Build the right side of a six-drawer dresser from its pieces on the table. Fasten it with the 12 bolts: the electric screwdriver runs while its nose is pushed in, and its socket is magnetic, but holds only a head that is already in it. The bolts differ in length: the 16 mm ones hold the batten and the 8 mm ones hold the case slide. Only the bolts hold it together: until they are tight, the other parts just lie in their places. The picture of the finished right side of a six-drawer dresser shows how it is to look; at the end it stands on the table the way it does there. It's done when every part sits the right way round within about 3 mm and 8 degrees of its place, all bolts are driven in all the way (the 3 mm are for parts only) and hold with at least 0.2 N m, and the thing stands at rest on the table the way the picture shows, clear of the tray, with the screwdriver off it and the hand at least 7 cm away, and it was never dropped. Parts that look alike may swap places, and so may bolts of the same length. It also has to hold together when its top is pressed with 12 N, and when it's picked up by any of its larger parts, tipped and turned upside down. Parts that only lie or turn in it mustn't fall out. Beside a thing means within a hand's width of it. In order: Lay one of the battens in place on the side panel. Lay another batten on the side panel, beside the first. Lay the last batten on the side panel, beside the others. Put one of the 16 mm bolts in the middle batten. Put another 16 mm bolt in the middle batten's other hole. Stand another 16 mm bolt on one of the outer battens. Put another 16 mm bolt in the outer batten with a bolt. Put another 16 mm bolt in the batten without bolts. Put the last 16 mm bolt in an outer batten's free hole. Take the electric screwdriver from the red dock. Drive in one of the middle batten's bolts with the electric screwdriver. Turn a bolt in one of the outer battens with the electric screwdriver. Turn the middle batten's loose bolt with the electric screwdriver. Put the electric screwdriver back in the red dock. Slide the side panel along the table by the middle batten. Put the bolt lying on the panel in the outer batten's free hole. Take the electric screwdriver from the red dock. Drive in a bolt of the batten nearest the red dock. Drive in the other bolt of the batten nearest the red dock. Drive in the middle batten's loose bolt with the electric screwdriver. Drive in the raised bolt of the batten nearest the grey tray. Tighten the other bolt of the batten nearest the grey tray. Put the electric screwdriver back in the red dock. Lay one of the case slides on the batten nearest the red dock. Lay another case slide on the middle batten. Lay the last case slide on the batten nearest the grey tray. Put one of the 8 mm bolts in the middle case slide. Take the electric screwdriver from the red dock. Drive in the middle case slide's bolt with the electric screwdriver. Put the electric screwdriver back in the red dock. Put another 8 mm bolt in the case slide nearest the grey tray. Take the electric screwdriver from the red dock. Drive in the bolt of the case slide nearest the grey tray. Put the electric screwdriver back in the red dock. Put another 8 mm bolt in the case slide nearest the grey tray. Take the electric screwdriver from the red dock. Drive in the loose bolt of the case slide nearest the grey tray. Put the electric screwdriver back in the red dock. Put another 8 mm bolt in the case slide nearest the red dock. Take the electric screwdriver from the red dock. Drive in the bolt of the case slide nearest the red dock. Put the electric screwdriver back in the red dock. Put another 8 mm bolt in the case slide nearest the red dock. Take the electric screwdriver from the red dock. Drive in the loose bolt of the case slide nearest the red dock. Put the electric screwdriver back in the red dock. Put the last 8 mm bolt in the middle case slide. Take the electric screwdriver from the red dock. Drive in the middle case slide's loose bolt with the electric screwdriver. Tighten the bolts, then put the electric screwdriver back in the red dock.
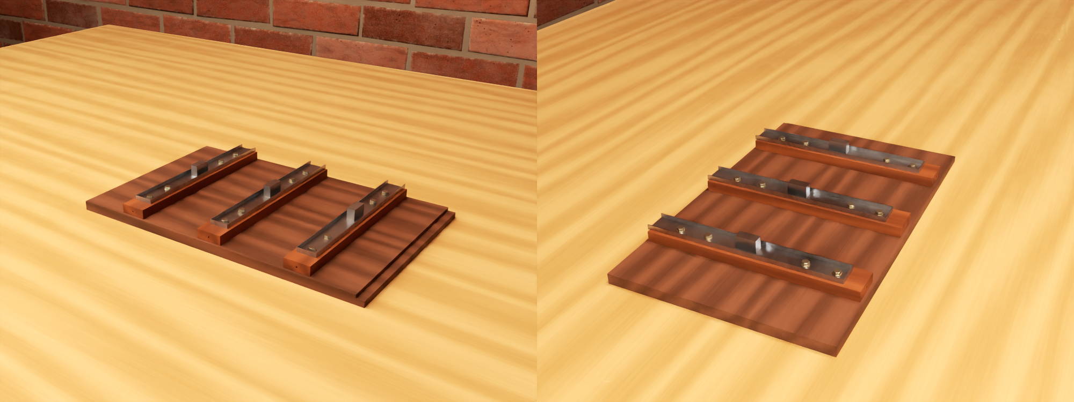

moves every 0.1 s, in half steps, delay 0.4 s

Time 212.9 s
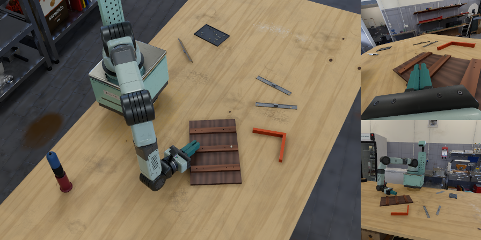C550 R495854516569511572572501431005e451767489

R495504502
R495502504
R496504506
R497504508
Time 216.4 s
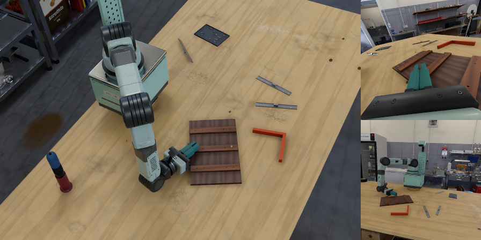C550 R494856517570510571571500430005e450770488

hold
hold
hold
hold
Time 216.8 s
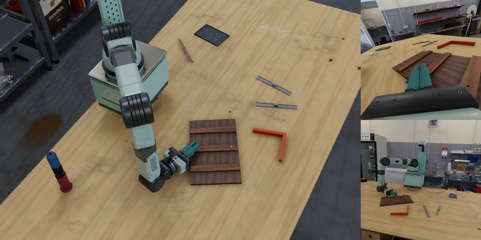C550 R494856517570510571571500430005e450770488

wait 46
R500500500500500500515
R500500500500500500509
hold
hold
R500492500
R501476502500498500500
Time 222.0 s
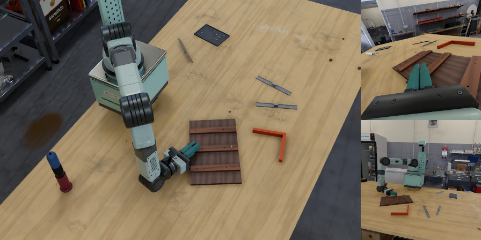C550 R494856517570510571571500430013e450770488

R505462511498490501496
R511460530494470505500
R518468553490450507500
R525472570484434509500
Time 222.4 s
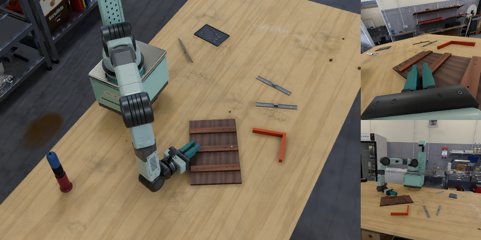C550 R494855517570510571571500430014e450769488

R528476580482424508500
R527478584481418506500
R526484585479418503500
R526484587478418501500
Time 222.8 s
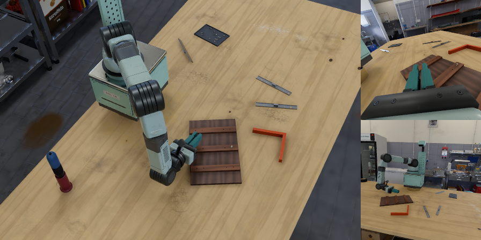C550 R497848524550516585586500450010e458760492

R525486589479418497500
R522490587480420496500
R522492591481416491500
R521494594482416489500
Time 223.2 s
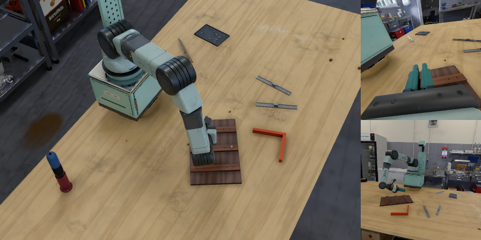C550 R503844541495531595600500505010e482751507

R521494594483418488500
R523496593486420484500
R523496593488420483500
R522496596491418480500
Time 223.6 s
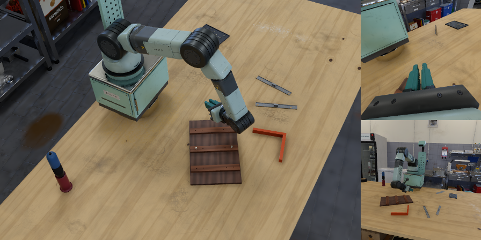C550 R508842560447545572581501559010e501744530

R517498595493420479500
R515502596497420479500
R514504597499418478500
R513504595502420479500
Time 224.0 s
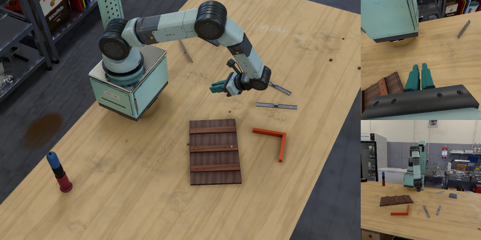C550 R513841579423557528535502594010e511740559

R512506598504420480500
R513508600506420480500
R511510596509422481500
R506510600514418483500
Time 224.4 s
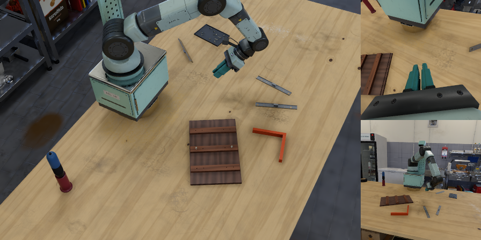C550 R516841599430569482479503598010e511737587

R505510601516418486500
R504510599517420488500
R502512600519420489500
R501514598521422493500
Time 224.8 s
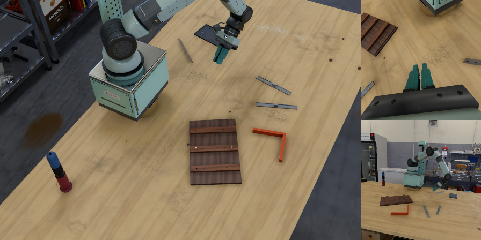C550 R519843620460579454429505571010e505734609

R499516599522422494500
R497520600521422497500
R494522602521420502500
R489524602521418503500
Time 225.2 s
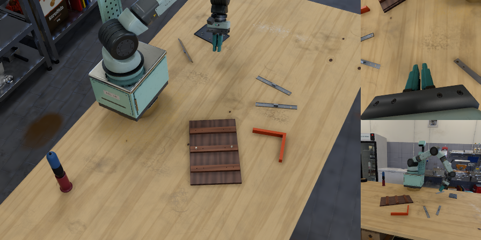C550 R519845641495587451402507521010e496732623

R489526597520422506500
R489526591519426509500
R491526581516436510500
R492524565511448510500
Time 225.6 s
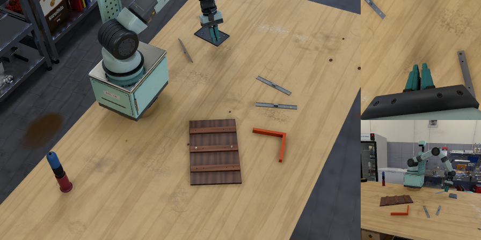C550 R519849661519593469406508466010e490731630

R494526549508460507500
R498526529506476504500
R500524513503490503500
hold
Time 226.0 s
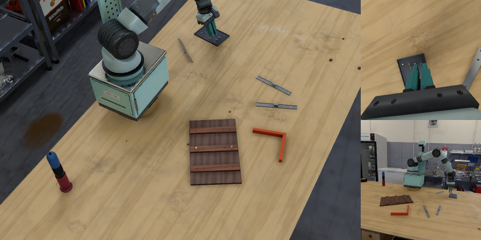C550 R516854679523597492433510426010e491735632

R500504500
hold
hold
hold
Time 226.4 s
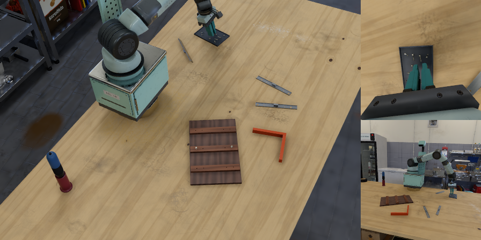C550 R516859685521598498445510417010e493740633

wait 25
R508502494
R522504486
R534506478
R538506476498500501500
R532508479
R523508483
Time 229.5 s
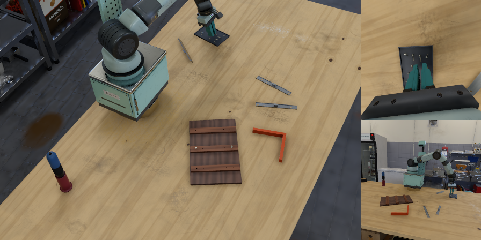C550 R516859684521598498445510417010e493741633

R515512489
R509514496
R502514499
hold
